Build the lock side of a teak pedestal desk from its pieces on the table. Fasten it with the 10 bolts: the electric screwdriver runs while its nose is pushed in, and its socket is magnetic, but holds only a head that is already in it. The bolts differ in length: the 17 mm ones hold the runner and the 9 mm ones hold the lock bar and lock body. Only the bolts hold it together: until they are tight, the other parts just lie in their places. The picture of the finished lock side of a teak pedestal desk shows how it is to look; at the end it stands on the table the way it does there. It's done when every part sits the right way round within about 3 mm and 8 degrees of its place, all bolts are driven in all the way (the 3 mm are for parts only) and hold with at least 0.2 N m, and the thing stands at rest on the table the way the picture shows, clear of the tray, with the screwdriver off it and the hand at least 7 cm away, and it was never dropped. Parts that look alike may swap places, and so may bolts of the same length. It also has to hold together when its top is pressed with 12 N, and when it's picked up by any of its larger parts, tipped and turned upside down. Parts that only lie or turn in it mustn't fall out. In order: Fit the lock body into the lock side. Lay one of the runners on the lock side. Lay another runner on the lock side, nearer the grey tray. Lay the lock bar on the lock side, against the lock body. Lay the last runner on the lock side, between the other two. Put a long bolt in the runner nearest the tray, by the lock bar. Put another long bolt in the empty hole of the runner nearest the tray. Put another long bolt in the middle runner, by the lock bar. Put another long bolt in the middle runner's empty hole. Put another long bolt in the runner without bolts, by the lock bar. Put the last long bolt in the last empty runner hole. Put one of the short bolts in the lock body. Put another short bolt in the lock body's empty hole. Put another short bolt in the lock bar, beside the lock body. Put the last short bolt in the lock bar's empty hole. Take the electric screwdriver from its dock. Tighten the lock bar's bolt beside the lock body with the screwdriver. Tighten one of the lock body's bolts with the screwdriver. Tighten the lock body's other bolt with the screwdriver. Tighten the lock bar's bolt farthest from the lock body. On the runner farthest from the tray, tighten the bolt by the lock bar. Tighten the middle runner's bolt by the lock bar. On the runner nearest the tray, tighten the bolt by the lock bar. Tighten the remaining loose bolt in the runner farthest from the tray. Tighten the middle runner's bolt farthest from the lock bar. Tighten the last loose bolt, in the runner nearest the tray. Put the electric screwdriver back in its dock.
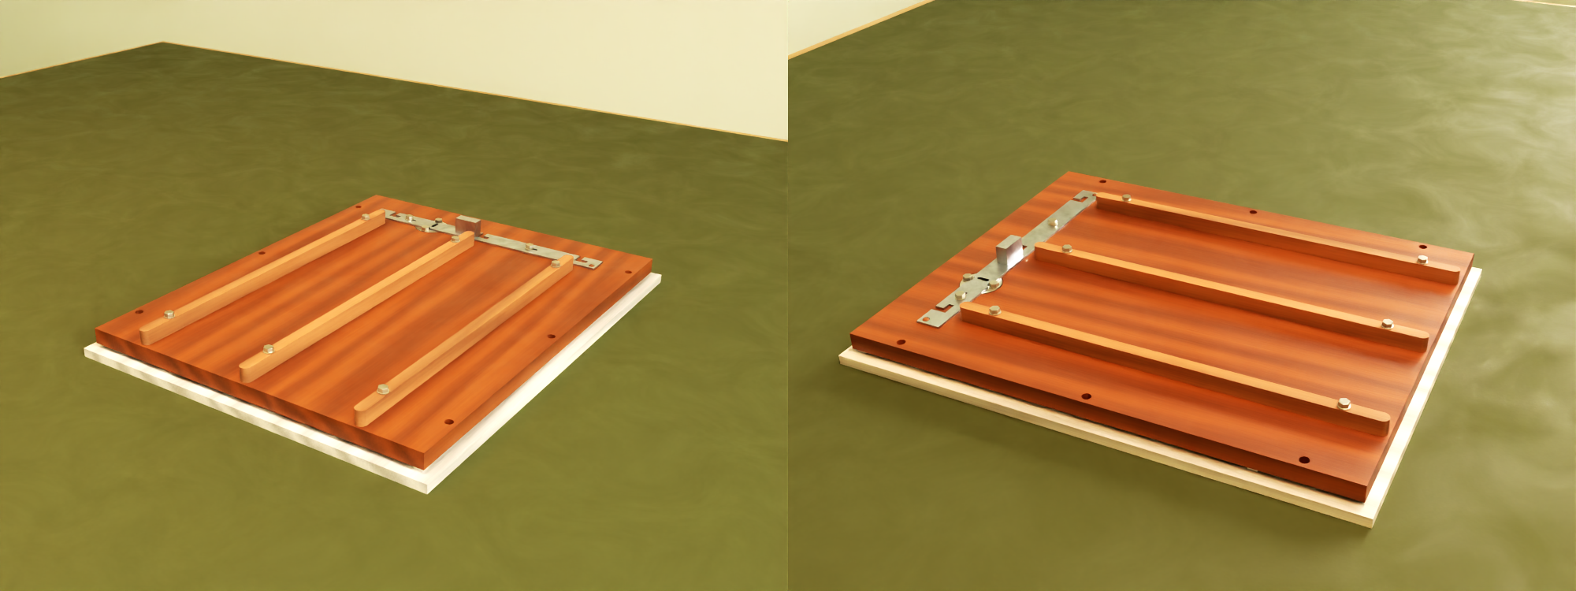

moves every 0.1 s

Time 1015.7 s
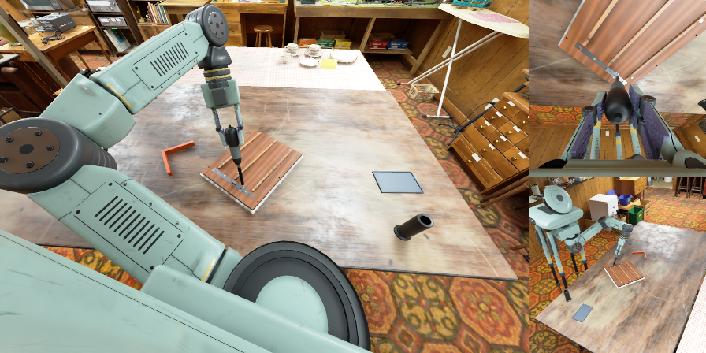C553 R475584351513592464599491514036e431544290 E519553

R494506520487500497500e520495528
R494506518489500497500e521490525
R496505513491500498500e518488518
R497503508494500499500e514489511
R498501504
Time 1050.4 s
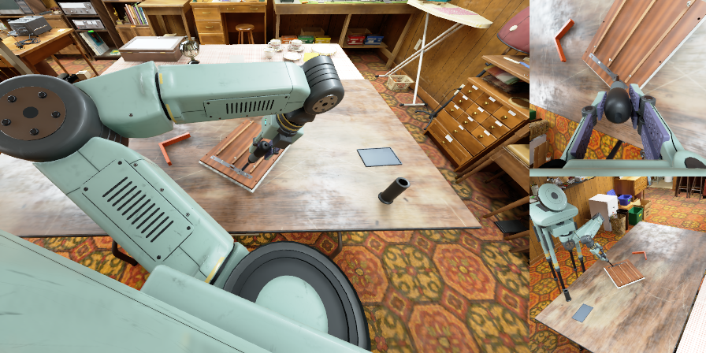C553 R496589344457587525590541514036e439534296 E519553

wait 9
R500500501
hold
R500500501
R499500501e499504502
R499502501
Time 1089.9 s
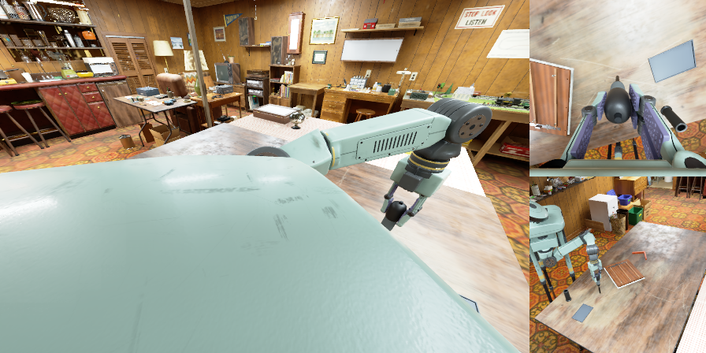C535 R591586331500600500552500415036e505546316 E578535

hold
hold
hold
hold
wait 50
R500494500
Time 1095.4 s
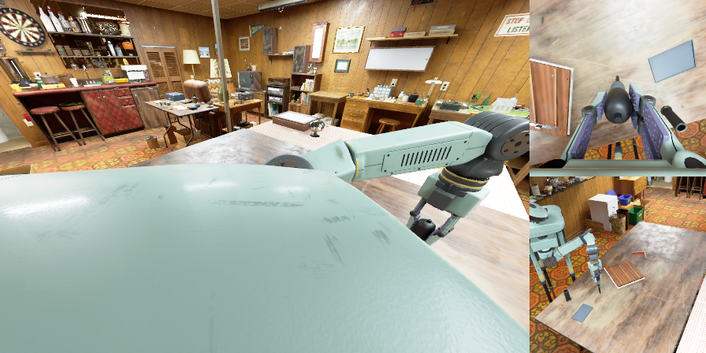C534 R598586325500600500547500412036e510546315 E582534

R500486500e500487500
R500479500e500478500
R500478500e499477501
R500484500
R500492500
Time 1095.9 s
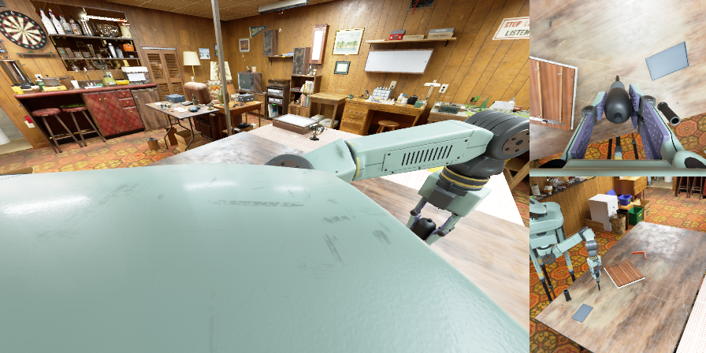C534 R598585325500600500547500412036e510546315 E582534

hold
hold
hold
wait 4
B500500502
B500499509
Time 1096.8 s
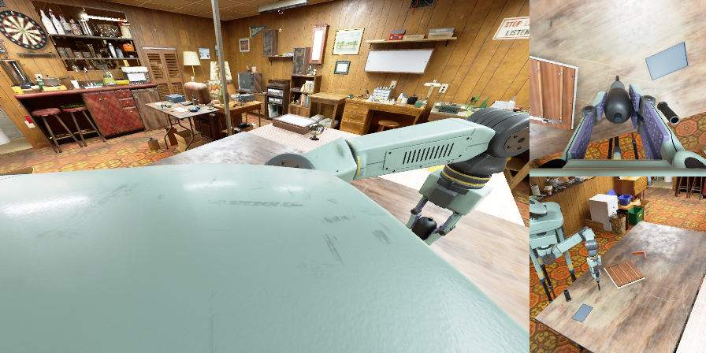C534 R598585325500600500547500412036e510546315 E582534

B500498520
B501497532
B501497543
B501496554
B501495563
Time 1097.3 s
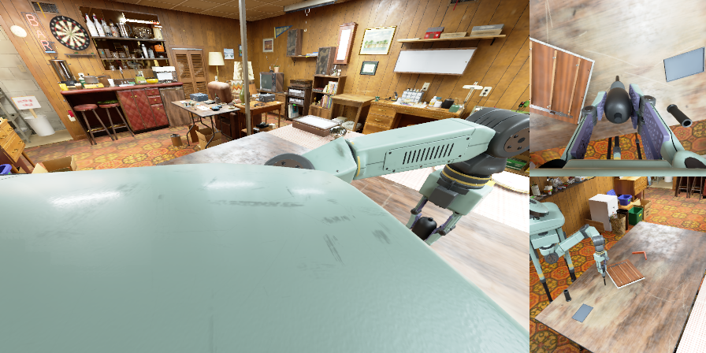C534 R598585325500600500547500412036e510546315 E582534

B502494569
B502494573
B502494576
B502494578
B502494575
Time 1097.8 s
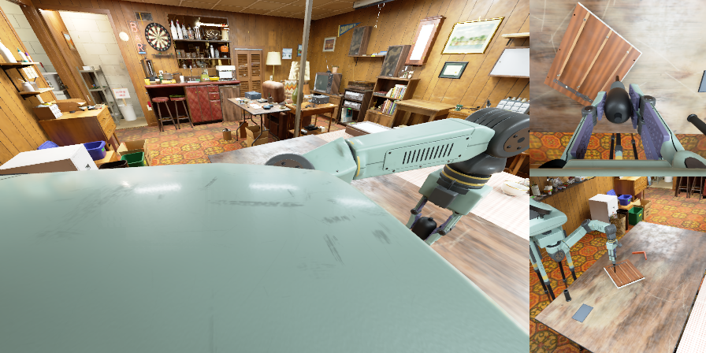C534 R598585325500600500547500412036e511546315 E582534

B502494573
B502494568
B501495559
R500499499 B501496551
B501496541
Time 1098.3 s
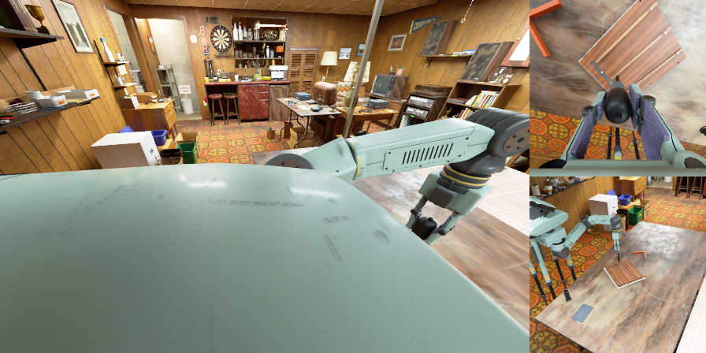C534 R598585325500600500547500412036e510546315 E582534

B501497531
B500499518
hold
hold
hold
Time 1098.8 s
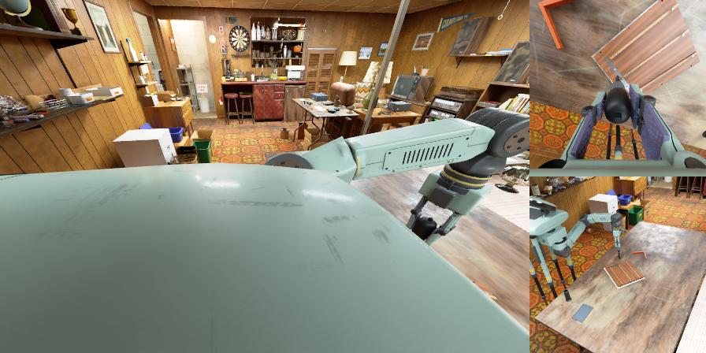C534 R598585325500600500547500412036e510546315 E582534

hold
hold
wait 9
E498501
E483505
E455511
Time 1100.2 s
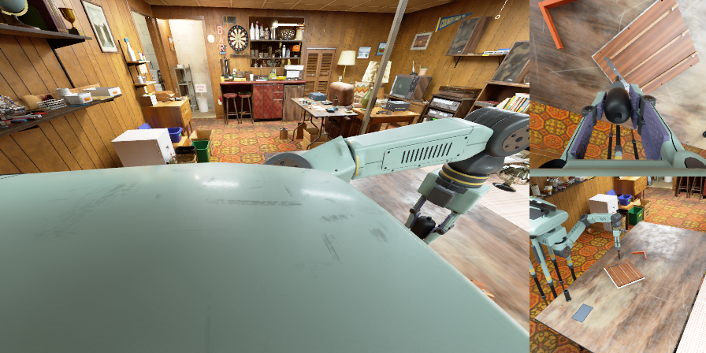C534 R596585326500600500548500412036e509546315 E581534

E420520
E389527
E369532
E363533
E373531
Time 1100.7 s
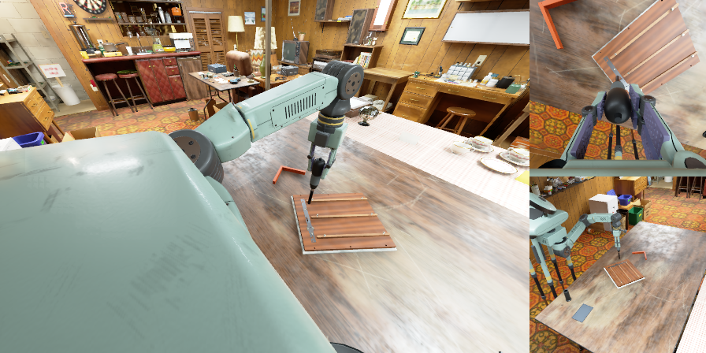C542 R531582363500600500587500450036e463543308 E550542

E396525
E431517
hold
hold
hold
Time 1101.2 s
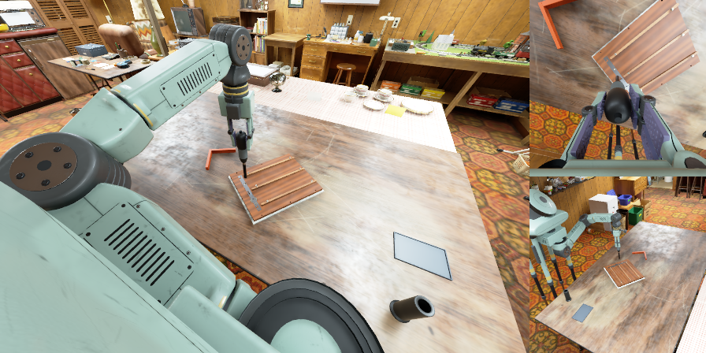C547 R481580367500600500599500485036e437541290 E529547

hold
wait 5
R500500500
R500503500
R500508500
R500514500
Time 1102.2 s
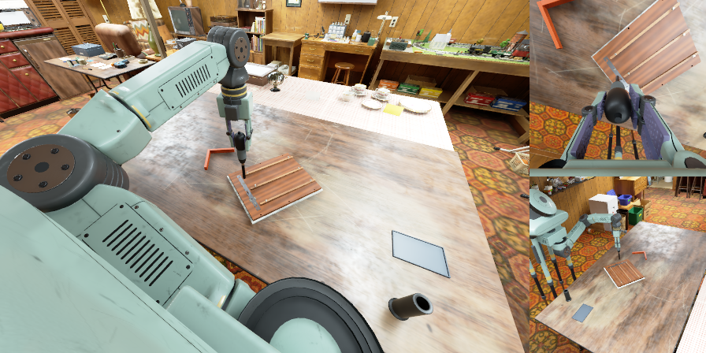C547 R480582366500600500599500486036e436542290 E528547

R499518501
R495517503
R491513504
R492510503
R496508502
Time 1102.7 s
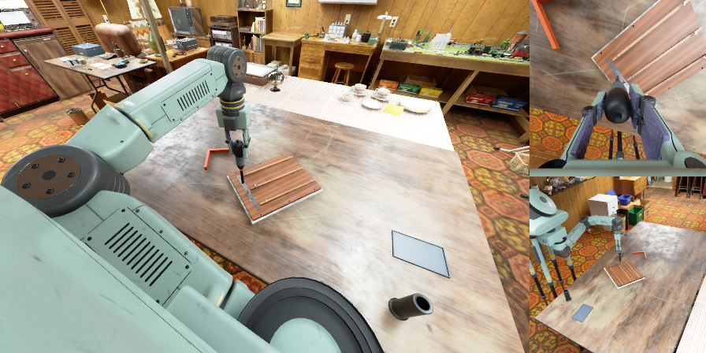C547 R477590368500600500599500486036e435546290 E528547

R499505501
hold
hold
hold
hold
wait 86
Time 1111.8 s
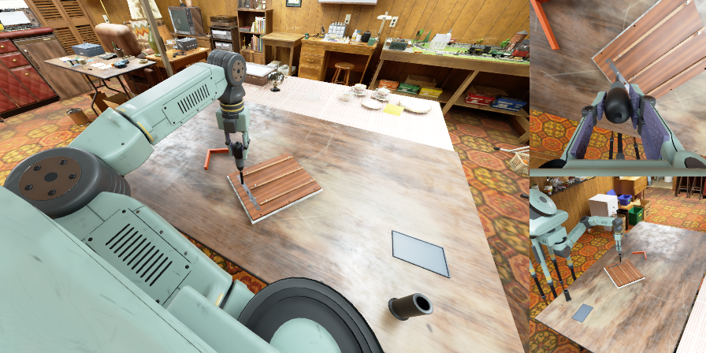C547 R477592368500600500599500486036e434547290 E528547

R504499501499500502500
R508498502499499505500
R514499505497499509500
R520501507496499512500
R523502509495499514500
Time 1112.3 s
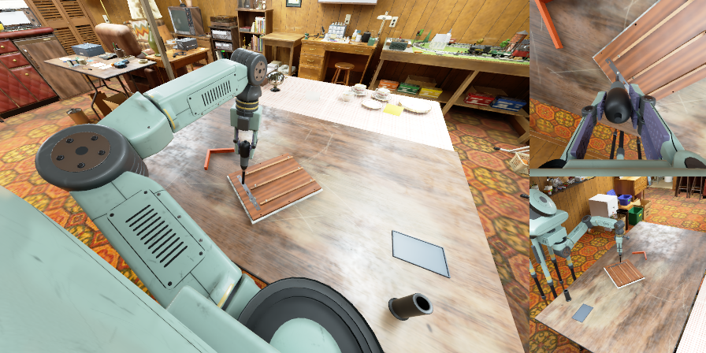C547 R483592370486599494598514487036e441543297 E528547

R524503509495499515500
R524504509494499516500
R524505509494500516500
R523507509495501515500
R522508508495501514500
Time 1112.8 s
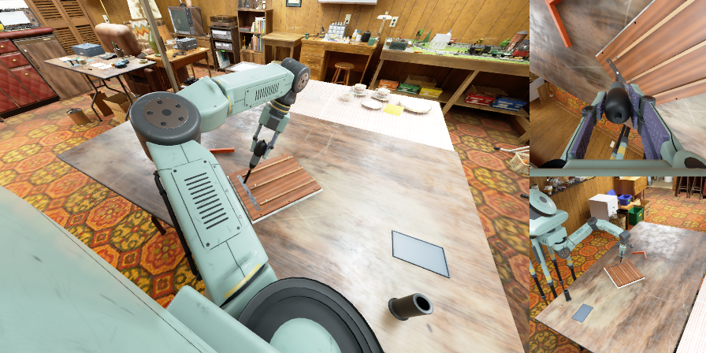C547 R496595375459590484591539485036e461539314 E528547

R520508508495501514500
R519509508495501513500e539504522
R513507506496501509500
R508503503498501505500e518498507
R503501501499501502500
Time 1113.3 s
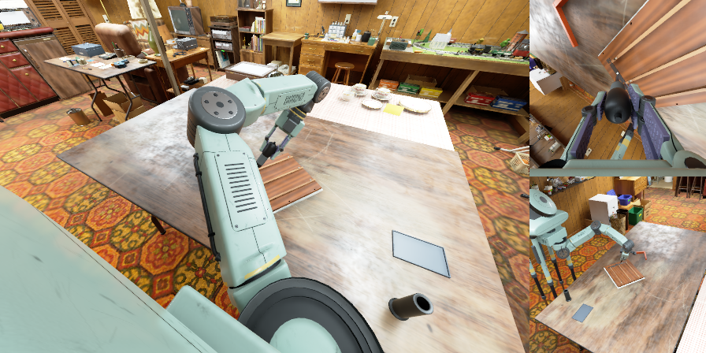C547 R503599378444580478583552480036e477540324 E528547

hold
hold
R500499500500500501500
hold
hold
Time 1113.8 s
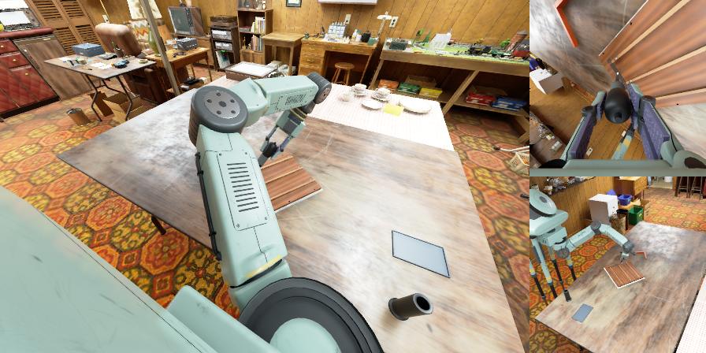C547 R503599379444580478582553479036e478540324 E528547

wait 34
R499500500
R499502501
R499503502
R499503502
R498503502
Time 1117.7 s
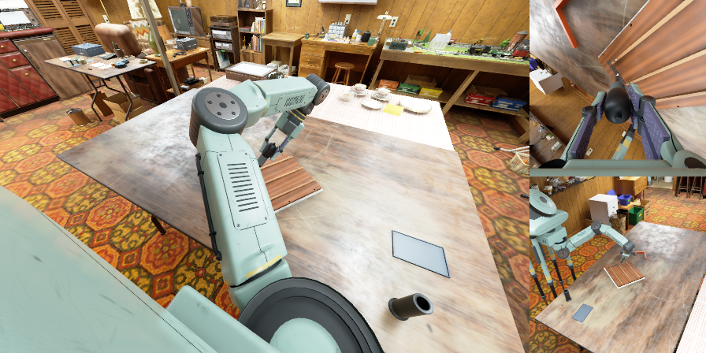C547 R502601379444580478582553479036e478541325 E528547

R498504503
R499503503
hold
R501500500
hold
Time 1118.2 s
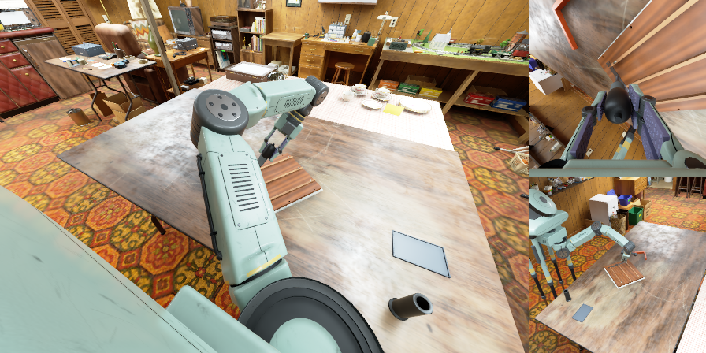C547 R502602380444580478582553479036e478542325 E528547

hold
R500499500
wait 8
R499500499
hold
hold
hold
R499500500
R498501500
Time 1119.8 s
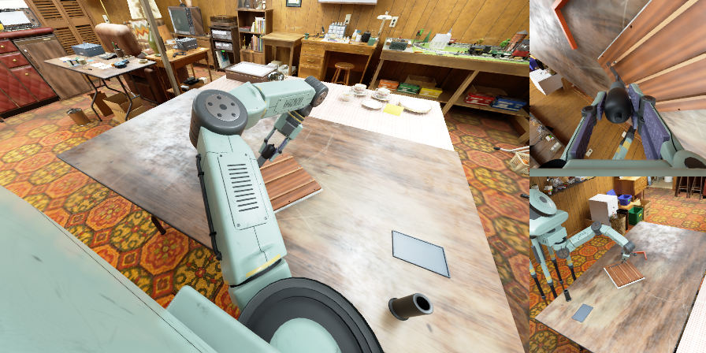C547 R501602380444580478582553479036e477542325 E528547

R499501499
hold
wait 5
R499500500
R498502500
R497503499
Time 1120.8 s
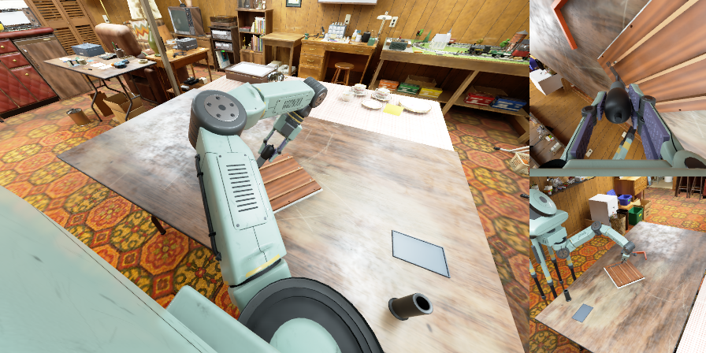C547 R501603380444580478582553479036e477542325 E528547

hold
hold
hold
hold
R498503499
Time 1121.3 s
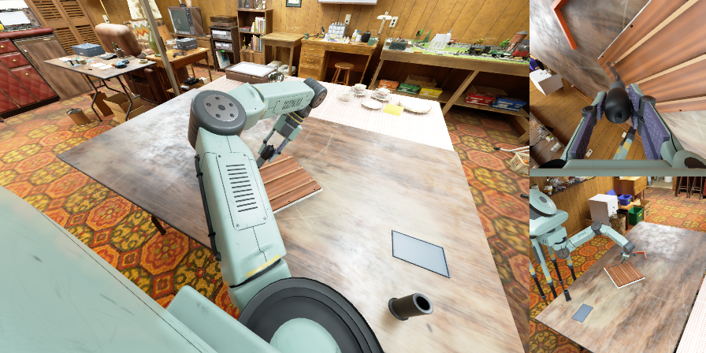C547 R501603380444580478582553479036e477542325 E528547

hold
hold
hold
hold
hold
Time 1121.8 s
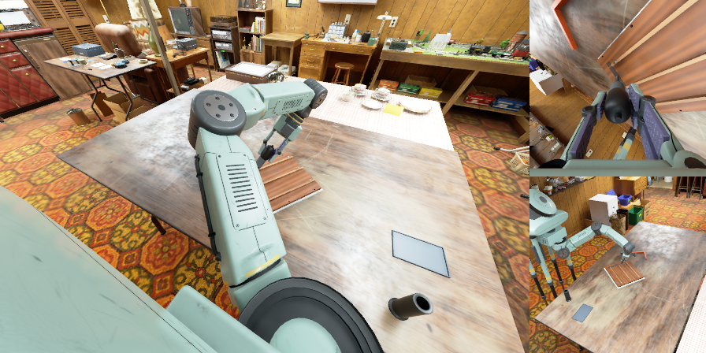C547 R501603380443580479582553479036e477542325 E528547

hold
hold
hold
Re500497499
hold
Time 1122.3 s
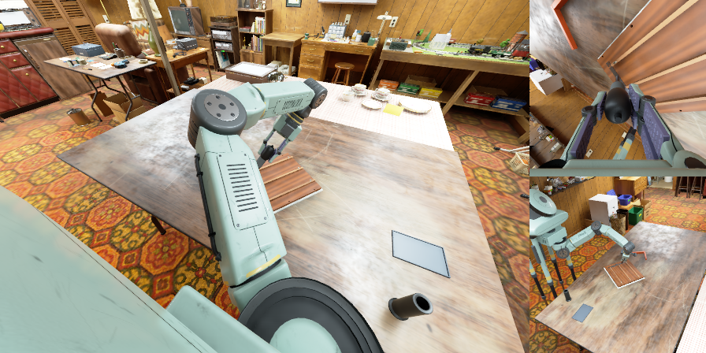C547 R501603380443580478582553479036e477542325 E528547

hold
hold
R498502500
R499500500
R500498501
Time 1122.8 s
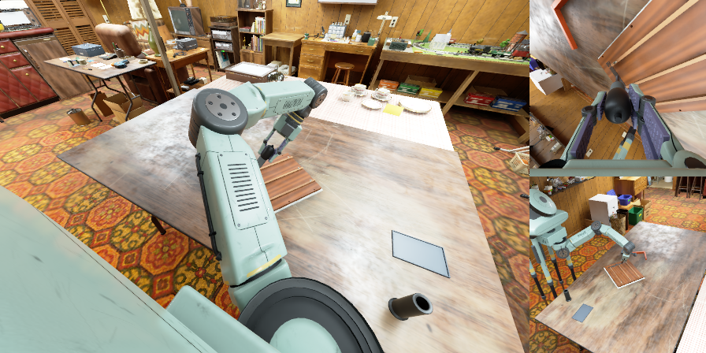C547 R501603380443580478582553479036e478541325 E528547

R502496501
R504494501
R505491501500500500500
R502491501501500499500
R494489498503498495500
